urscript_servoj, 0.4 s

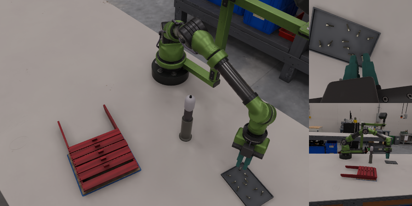R joints -55 53 33 70 -58 74 54, 180 523 59, 13 4 -99, 32 -95 0, 12. Camera 744 731 910, -45 -51 -73, -75 67 0
servoj([-0.9667, 0.9250, 0.5726, 1.2186, -1.0051, 1.2901, 0.9377])
rq_move(223)

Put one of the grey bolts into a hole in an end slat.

servoj([-0.9605, 0.9558, 0.5753, 1.2316, -1.0202, 1.2494, 0.9922])
